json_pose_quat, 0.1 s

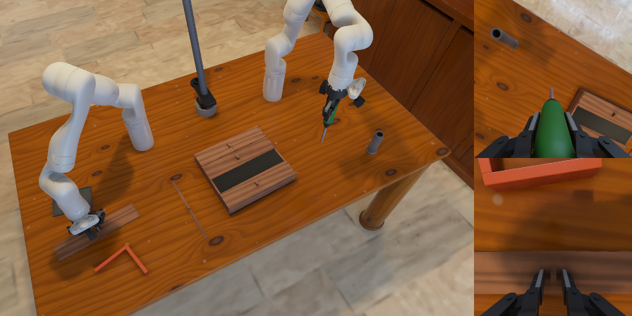R 384 -622 790, 0 -1 -100, 14 -99 1, 24. L 480 290 1060, 0 1 -100, 50 -87 -1, 38. Camera 1078 -391 1966, -51 27 -82, 45 89 1
{"right": {"position": [0.384, -0.622, 0.790], "rotation": [0.003, 0.998, 0.070, -0.002], "gripper": 0.024}, "left": {"position": [0.480, 0.290, 1.060], "rotation": [0.004, -0.966, -0.259, -0.004], "gripper": 0.038}}

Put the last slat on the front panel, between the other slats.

{"right": {"position": [0.384, -0.621, 0.790], "rotation": [0.005, 0.998, 0.070, 0.002], "gripper": 0.000}, "left": {"position": [0.480, 0.290, 1.061], "gripper": 0.000}}
